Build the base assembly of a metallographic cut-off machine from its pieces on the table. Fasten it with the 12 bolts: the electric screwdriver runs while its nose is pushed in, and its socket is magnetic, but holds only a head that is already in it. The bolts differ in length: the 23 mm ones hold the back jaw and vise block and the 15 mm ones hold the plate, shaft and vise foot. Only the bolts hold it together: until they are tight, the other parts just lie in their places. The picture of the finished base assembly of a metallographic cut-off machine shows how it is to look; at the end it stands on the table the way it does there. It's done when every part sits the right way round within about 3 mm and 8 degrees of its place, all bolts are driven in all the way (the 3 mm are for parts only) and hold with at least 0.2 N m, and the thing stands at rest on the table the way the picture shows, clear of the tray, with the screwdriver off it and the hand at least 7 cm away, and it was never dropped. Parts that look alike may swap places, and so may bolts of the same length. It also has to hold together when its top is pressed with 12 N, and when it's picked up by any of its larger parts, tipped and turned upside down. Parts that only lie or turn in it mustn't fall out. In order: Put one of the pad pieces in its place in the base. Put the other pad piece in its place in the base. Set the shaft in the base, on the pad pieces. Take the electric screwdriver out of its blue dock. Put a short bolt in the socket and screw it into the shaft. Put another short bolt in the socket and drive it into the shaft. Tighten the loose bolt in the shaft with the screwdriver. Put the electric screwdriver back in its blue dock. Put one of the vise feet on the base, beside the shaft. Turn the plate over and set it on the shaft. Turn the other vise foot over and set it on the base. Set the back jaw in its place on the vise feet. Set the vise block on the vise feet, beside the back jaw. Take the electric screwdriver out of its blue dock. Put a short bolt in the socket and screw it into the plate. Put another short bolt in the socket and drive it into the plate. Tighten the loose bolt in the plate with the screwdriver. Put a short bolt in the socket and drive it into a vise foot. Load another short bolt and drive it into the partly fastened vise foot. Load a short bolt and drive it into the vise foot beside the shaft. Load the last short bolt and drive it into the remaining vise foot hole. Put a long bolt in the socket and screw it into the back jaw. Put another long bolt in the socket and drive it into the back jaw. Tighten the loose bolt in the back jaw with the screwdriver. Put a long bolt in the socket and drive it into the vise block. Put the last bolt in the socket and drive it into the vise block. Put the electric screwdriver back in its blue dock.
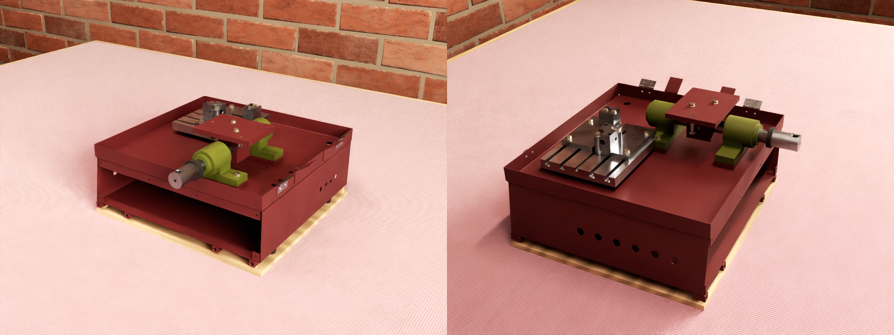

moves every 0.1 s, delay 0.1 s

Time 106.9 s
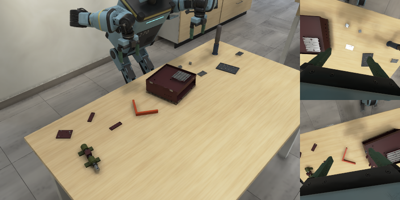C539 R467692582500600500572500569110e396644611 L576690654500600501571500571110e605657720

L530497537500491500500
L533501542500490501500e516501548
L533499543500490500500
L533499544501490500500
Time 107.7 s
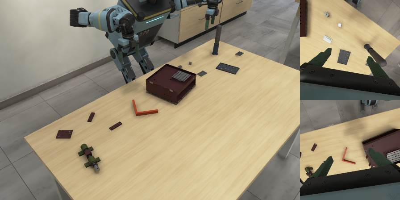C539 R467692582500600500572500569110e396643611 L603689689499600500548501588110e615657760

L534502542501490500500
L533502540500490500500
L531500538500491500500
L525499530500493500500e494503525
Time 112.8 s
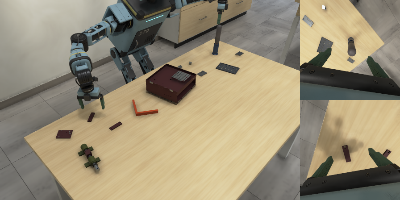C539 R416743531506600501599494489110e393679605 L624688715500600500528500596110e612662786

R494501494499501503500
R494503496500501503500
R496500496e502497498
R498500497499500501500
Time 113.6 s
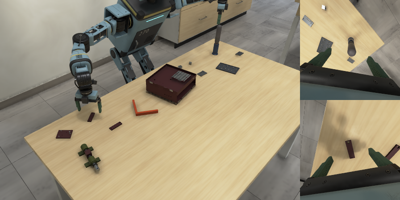C539 R412745528500600500599500487110e396678603 L624689715500600500528500596110e612662786

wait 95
R500501499500500500477
R500503499
R500506500500500500461
R500508500
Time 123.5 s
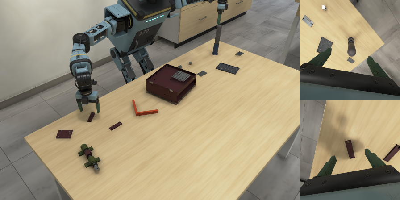C539 R412746528500600500599500487081e396678603 L624689715500600500528500596110e612662786

R500509499500500500468
R500509499
R501509499500500500483
R501511500
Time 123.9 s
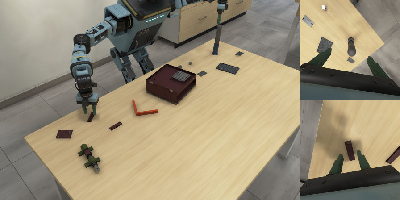C539 R412750528500600500599500487035e397679602 L624689715500600500528500596110e612662786

R500513501
R500509501
R500503500
hold
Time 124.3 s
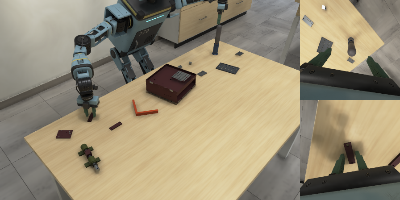C539 R412754528500600500599500487033e398680602 L624689715500600500528500596110e612662786

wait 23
R500501500
R499503500
R499505500
R500505499
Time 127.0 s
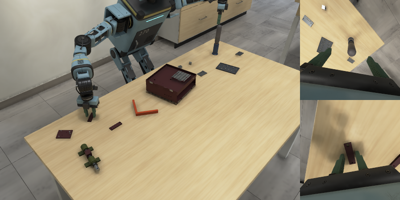C539 R412755528500600500599500487033e398681602 L624689715500600500528500596110e612662786

R501504499
R500502499
R499501499
hold
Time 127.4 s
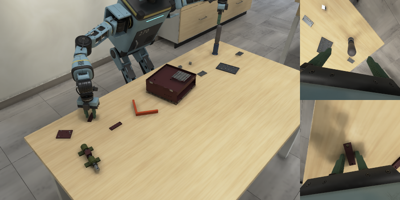C539 R412756528500600500599500487033e399681601 L624689715500600500528500596110e612662786

hold
R500500500500500500467
hold
hold
hold
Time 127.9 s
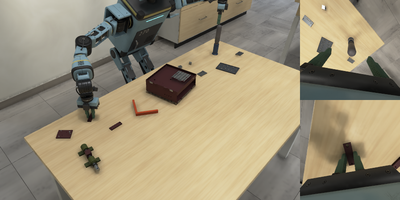C539 R412756528500600500599500487021e399681601 L624689715500600500528500596110e612662786

hold
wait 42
R500493501
R500483501
R501469500
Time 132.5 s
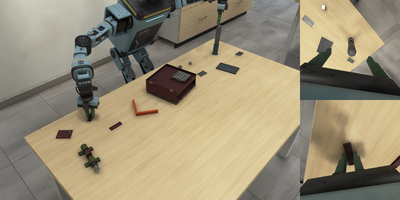C539 R412755528500600500599500487020e399681601 L624689715500600500528500596110e612662786

R502456500
R503449501501499500500
R504448503501497500500
R513458511500489500500
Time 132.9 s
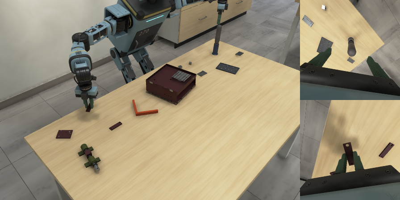C539 R413735528500600500599500488020e396677603 L624689715500600500528500596110e612662786

R528473521500478500500
R539486529500470500500
R542495532501467500500
R543500533501466500500
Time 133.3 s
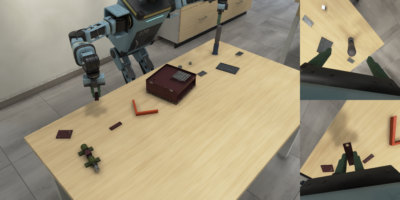C539 R425725538500600499597500522020e391674606 L624689715500600500528500596110e612662786

R544500532501465500500
R545499531501466500500
R546499532501466499500
R546500533501466499500
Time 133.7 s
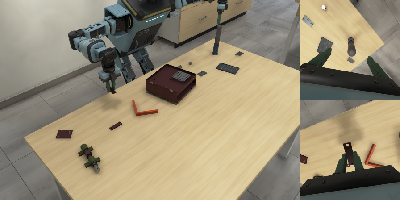C539 R444724551499600500574501567020e390674607 L624689715500600500528500596110e612662786

R545499534500466500500
R545497533500466500500e515499489
R544497532501466500500
R544497530501466500500
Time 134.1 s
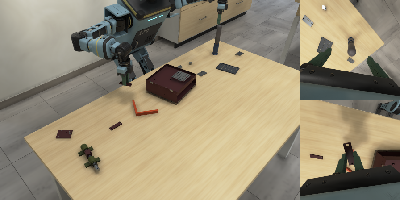C539 R464723566500600499531501595020e395675603 L624689715500600500528500596110e612662786

R543498529501467500500e525501485
R543497530500467499500 Le500504499
R542498533500467499500e529500485
R542498535501466500500
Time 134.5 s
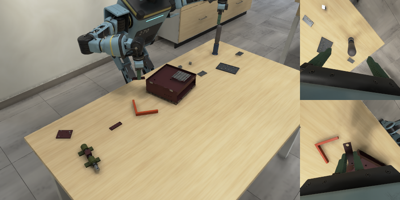C539 R483723579500600500481500598020e406676597 L624690715499600500528500596110e612662786

R543493533500466500500
R543497533500467500500
R543497531500468499500
R535502525501473499500
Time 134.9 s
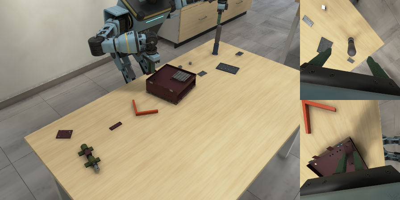C539 R501721594500600499435500576020e422676591 L624689715500600500528500596110e612662786

R522509517500482500500
R510514509500491500500
R503515503
R501513500
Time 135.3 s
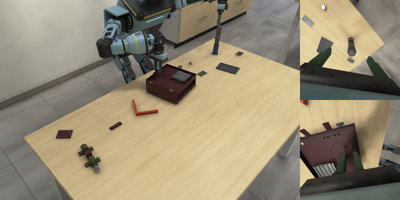C539 R510725600500600500419500559020e434678589 L624689715500600500528500596110e612662786

R500510500
R500507500
R500504500
R500503500
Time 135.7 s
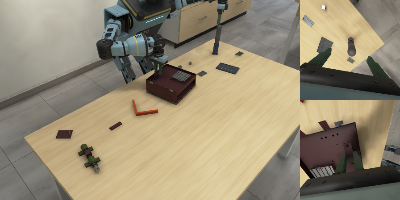C539 R510729600500600500419500559020e434680589 L624689715500600500528500596110e612662786

Re499497501
Le500500501
hold
hold
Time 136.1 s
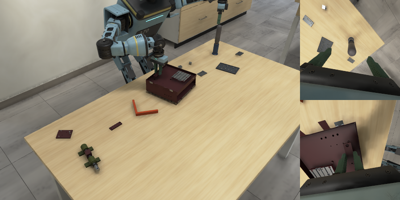C539 R510730600500600500419500559020e434679589 L624689715500600500528500596110e612662786

R500497499
hold
hold
hold
hold
hold
hold
hold
hold
hold
R500500500
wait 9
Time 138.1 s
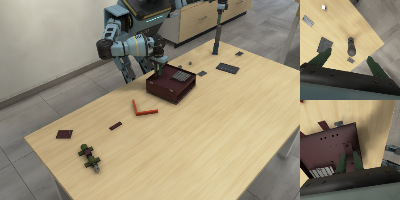C539 R510730600500600500419500559020e433680589 L624689715500600500528500596110e612662786

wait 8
R498501501499500498500
R496502502498499497500
R497503501
R499504500499500499500
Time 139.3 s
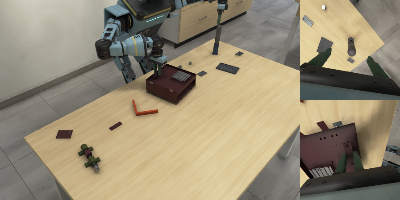C539 R509730601503600498419503558020e432680589 L624689715500600500528500596110e612662786

R500506500498500497500
R499507500496500494500
R499506500495500492500
R500505500495500492500
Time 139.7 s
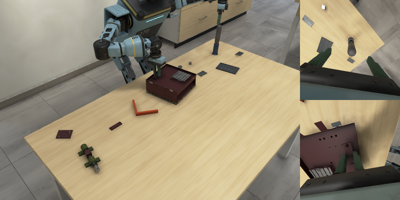C539 R509733600509599494419511558020e429681590 L624689715499600500528500596110e612662786

R501503501496500494500
R501502501497500496500e494498501
R500502501
R499502500
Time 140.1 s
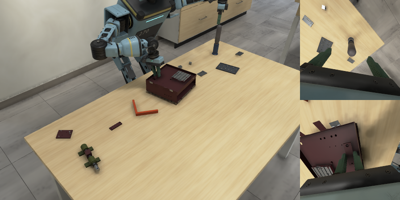C539 R509734601517598488421521557020e424682591 L624689715499600500528500596110e612662786

R499503501
hold
hold
R501503501
hold
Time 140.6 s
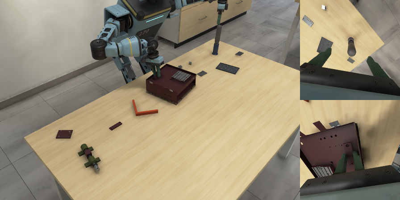C539 R509734601517598488421521557020e424682591 L624689715500600500528500596110e612662786

R501503500
hold
hold
R502503499
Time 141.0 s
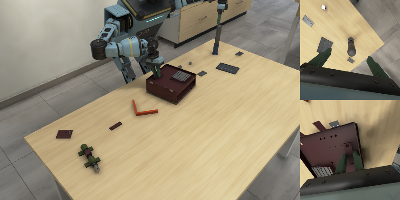C539 R509735601517598488421521557020e424682591 L624689715500600500528500596110e612662786

R502502499501500501500
R501501499504500505500
R501499500507500509500
R501499500508500511500
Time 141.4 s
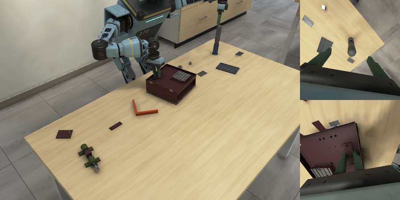C539 R509735600514599491420516558020e426682590 L624689715500600500528500596110e612662786

R501500501507499510500
R500500501
R500501501501500501500
hold
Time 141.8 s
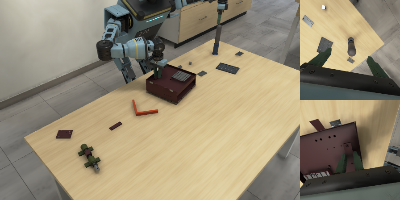C539 R509735600500600500419500558020e433682589 L624689715500600500528500596110e612662786

R500502501
R500502500
R500502500
R499502500
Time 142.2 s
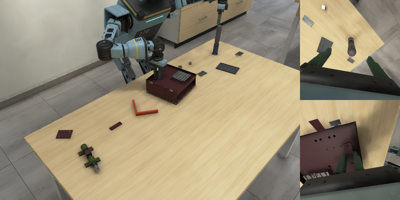C539 R509736600500600500419500558020e433682589 L624689715500600500528500596110e612662786

hold
hold
hold
hold
hold
hold
hold
R499502500
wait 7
R499502500500500501514
R499502500500500501506
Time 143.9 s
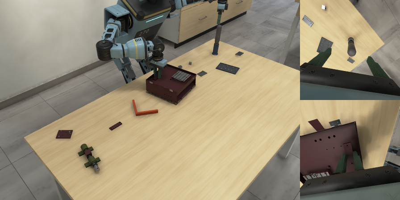C539 R509736600501600500419501558020e432682589 L624689715500600500528500596110e612662786

hold
hold
R500497500
R501491500
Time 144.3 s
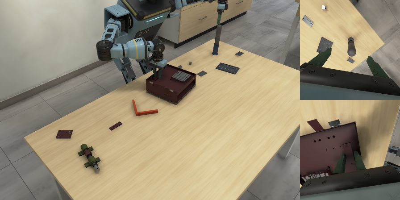C539 R509736601500600500419500558026e432682589 L624689715500600500528500596110e612662786

R501484500500500500505
R501478499
R500478499500500500504
R500484500
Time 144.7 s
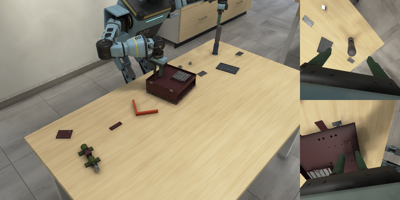C539 R509730600500600500419500558031e433680589 L624689715500600500528500596110e612662786

R499491501
hold
hold
R500500500
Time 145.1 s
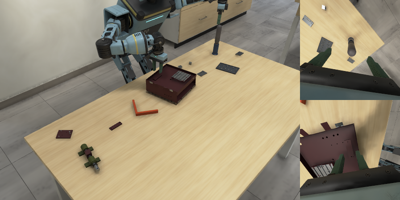C539 R509725600500600500419500558036e433678589 L624689715500600500528500596110e612662786

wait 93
R500499499500500500504e499495500
R499490497
R497480494500500500504
R490481480500502500500
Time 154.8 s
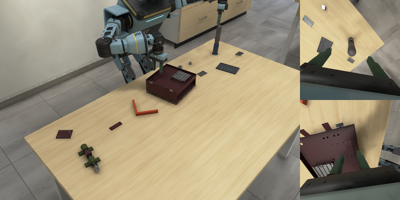C539 R509724600500600500419500558040e433677589 L624689715500600500528500596110e612662786

R482487464500503500505
R476495456500503500500
R473499454500504500506
R472500453499504500500
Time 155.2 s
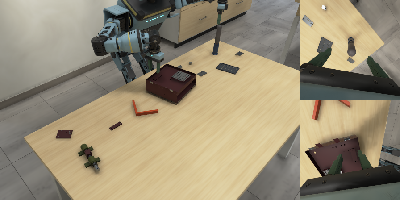C539 R502718587500600500421500561047e426675590 L624689715500600500528500596110e612662786

R472499453499503500505e482497505
R474499456500503500500
R476499459500504500500
R481500469
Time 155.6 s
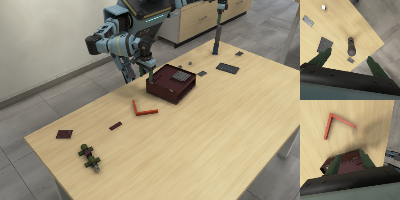C539 R490717567500600500424500565058e418674592 L624689715500600500528500596110e612662786

R488500479499502500500
R495500489
R499500496499501500505
hold
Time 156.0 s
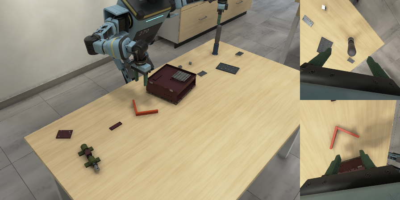C539 R484717557500600500427500568058e417675592 L624689715500600500528500596110e612662786

hold
R500500500500500501497
hold
hold
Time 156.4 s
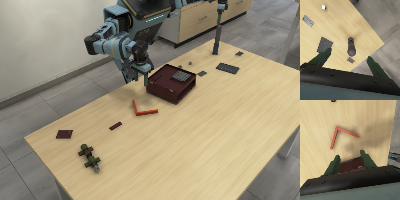C539 R484717556500600500427500568060e417675592 L624689715500600500528500596110e612662786

hold
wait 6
B500496500
B500489500
B500481500
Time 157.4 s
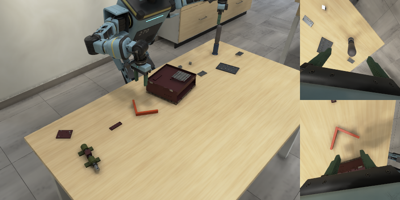C539 R484717556499600500427500568060e417675592 L623689715499600500528500596110e612662785

B500474500
B500470499
B500468499
B500469500
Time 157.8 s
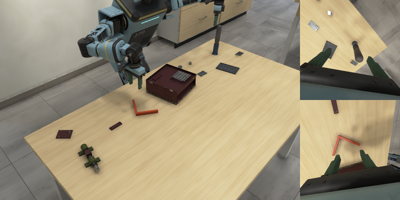C539 R475717548500600500427500568060e410675585 L615689706499600500528500596110e604662778

B500472500
B500477500
B500484500
B500492500
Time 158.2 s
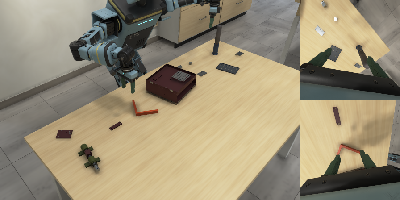C539 R467717540500600500427500568060e400675576 L606689698500600500528500596110e596662770

hold
hold
hold
hold
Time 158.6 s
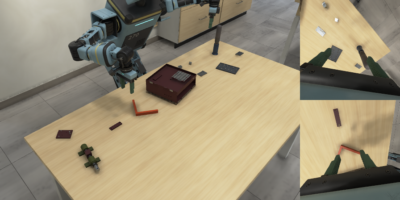C539 R466717539500600500427500568060e399675575 L606689698500600500528500596110e594662768

hold
hold
hold
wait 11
R497505494
